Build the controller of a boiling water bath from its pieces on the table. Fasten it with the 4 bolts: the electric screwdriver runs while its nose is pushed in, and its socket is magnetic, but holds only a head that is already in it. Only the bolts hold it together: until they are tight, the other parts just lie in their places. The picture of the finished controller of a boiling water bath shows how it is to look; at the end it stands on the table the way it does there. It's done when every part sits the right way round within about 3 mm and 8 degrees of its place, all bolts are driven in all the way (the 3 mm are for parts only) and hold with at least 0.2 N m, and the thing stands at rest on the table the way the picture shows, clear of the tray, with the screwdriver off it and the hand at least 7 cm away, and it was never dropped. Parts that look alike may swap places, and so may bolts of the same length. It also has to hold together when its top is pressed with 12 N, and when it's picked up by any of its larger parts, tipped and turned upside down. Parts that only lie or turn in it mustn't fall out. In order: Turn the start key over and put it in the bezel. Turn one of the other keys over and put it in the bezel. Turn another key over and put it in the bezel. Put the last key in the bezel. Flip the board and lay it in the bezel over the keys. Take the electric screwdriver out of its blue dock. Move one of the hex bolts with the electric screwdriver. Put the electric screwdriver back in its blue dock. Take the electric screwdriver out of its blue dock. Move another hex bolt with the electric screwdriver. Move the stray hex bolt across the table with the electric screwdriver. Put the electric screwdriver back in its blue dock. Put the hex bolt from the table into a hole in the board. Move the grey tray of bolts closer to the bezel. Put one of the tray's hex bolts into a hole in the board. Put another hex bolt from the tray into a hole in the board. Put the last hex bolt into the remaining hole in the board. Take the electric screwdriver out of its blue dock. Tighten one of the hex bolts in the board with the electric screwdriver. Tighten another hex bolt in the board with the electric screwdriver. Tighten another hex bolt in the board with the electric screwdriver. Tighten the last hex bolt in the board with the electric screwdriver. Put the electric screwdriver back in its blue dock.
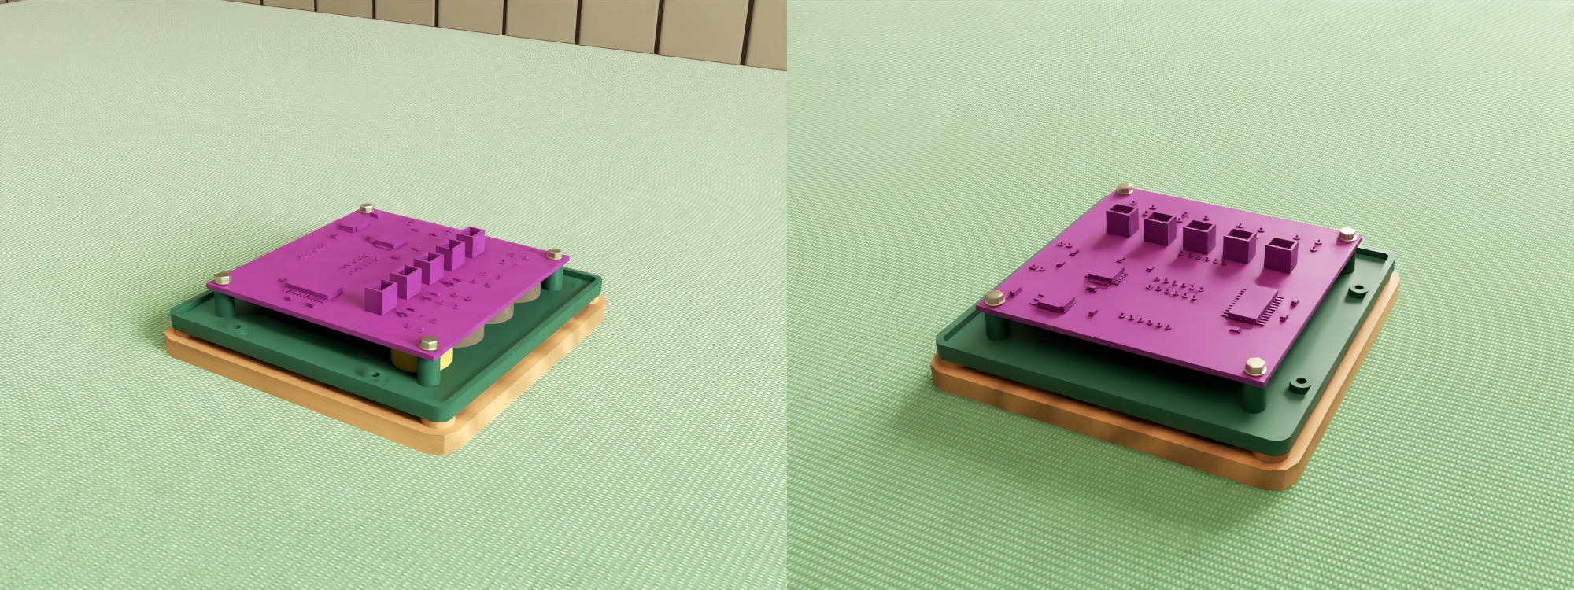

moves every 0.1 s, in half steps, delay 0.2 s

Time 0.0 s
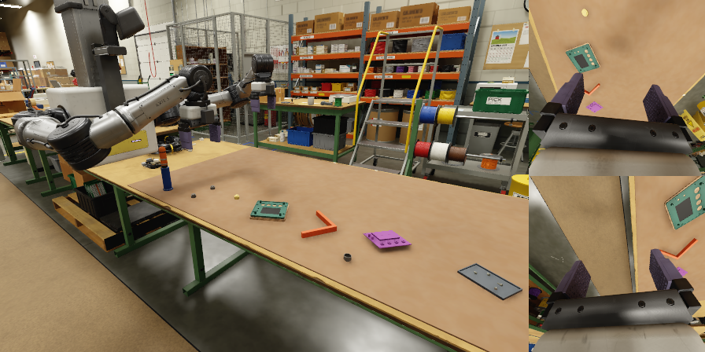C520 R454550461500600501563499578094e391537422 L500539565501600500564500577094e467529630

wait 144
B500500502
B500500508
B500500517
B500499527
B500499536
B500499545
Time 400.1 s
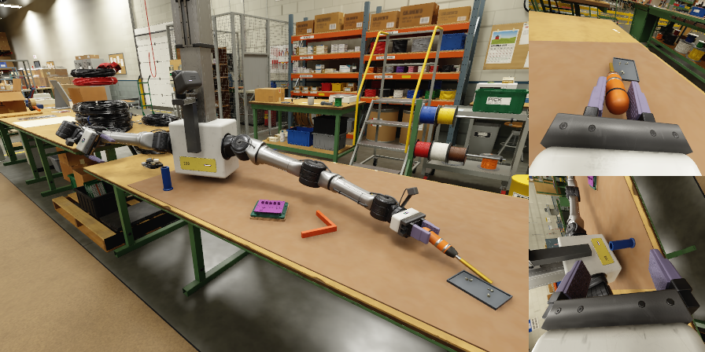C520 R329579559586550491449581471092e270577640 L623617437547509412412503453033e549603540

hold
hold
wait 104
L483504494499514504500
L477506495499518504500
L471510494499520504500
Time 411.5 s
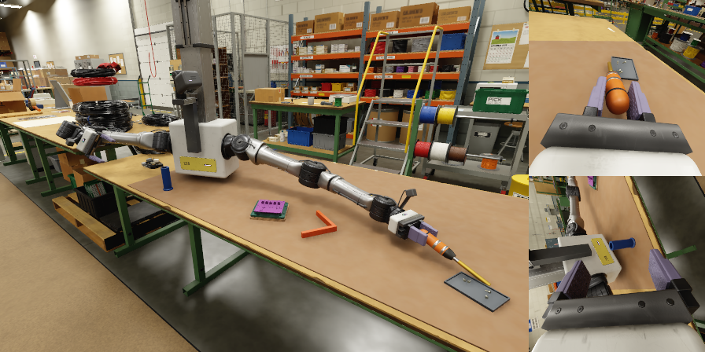C520 R329579559586550491449581471092e270577640 L619618434542508410409503458034e549604539

L466506486499516504500
L470508490
hold
hold
hold
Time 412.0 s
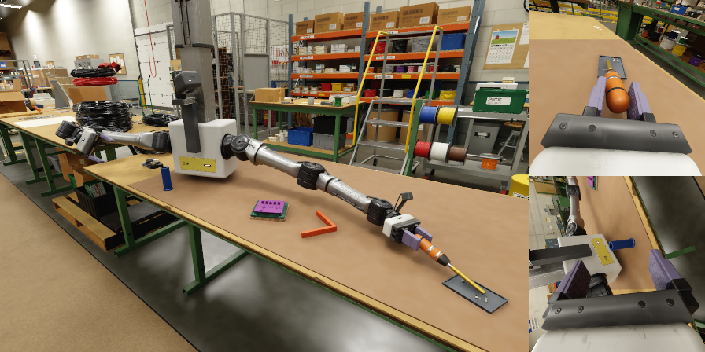C520 R328579559586551490449581471092e270577640 L613619430535508406406502465034e548604538

hold
L498500502502502502500
hold
hold
hold
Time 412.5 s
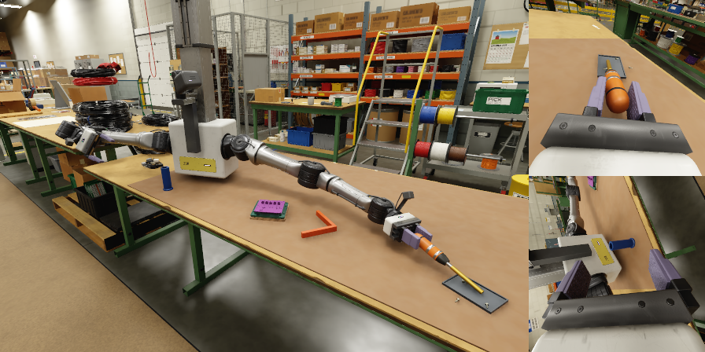C520 R328579559586551491449581471092e270577640 L614618431533508406406501467034e548604539

L500502500
hold
hold
hold
hold
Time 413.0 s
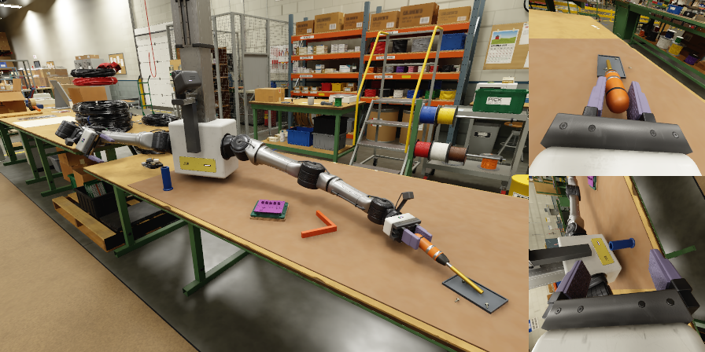C520 R328579559586550491449581471092e270577640 L614619431533508406406501467034e548604539

hold
hold
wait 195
R500494500 L500494500
R500484500e500484500 L500486500e502482502
R500474498e500470500 L500472500e500472502
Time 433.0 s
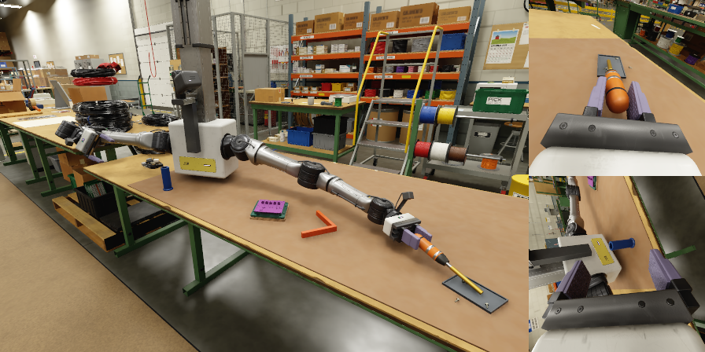C520 R328578559586550491449581471092e270577640 L613618431533509406406501467034e548604539

R500464498e500460500 L502460500e498462500
R502456500e500454500 L502454498e498456498
R502446500e500446500 L502444500e498448498
R500440500e500440500 L500438500e498440500
R500436500e498434500 L500432500e496434499
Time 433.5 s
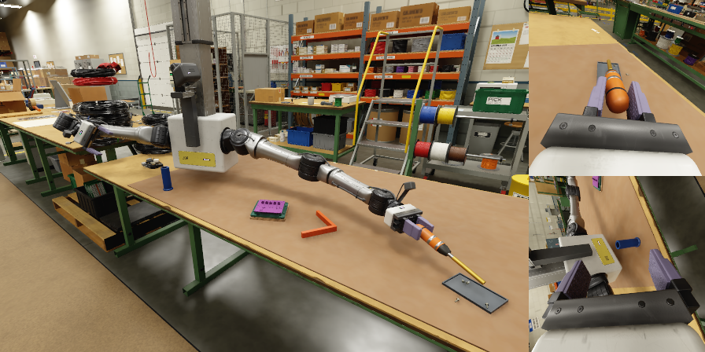C520 R328567558586550491449581471092e270566640 L613608431533509406406501467034e549592539

R500432500e498430500 L500428500e494430497
R500428498e496426500 L500424500e491428495
R500430498e496426499 L500426502e489428495
R502430500e494428499 L498428502e485430494
R502434500e492432499 L500432502e483436492
